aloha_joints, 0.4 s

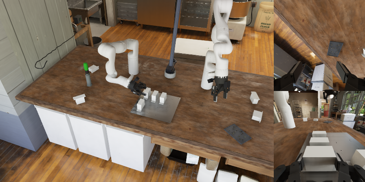R joints -3 70 14 128 -85 87 -161, 361 -102 60, 3 97 -24, 100 -3 0, 65. L joints 2 10 14 111 5 39 132, 502 436 254, 33 17 -93, -79 59 -17, 85. Camera 1689 368 1190, -72 -30 -62, -36 93 -3
[0.039, 0.176, 0.238, 1.930, 0.095, 0.681, 2.308, 1.00, -0.049, 1.221, 0.238, 2.241, -1.484, 1.517, -2.810, 0.77]

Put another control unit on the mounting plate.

[-0.103, 0.239, 0.303, 1.988, 0.057, 0.653, 2.336, 1.00, -0.047, 1.217, 0.239, 2.241, -1.485, 1.515, -2.812, 0.65]
